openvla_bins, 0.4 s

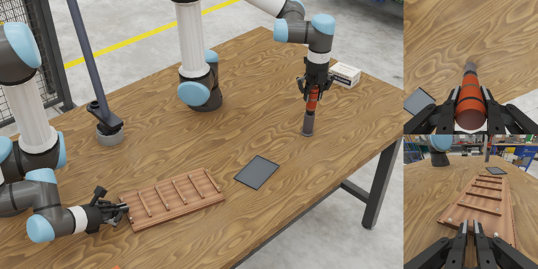R -251 230 1476, 66 -8 75, 70 44 -57, 10. L 397 -140 1700, 2 78 63, 98 -13 13, 38. Camera 1140, -2 -78 -63

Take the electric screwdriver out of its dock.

128 128 128 128 128 128 32 128 128 128 128 128 128 0
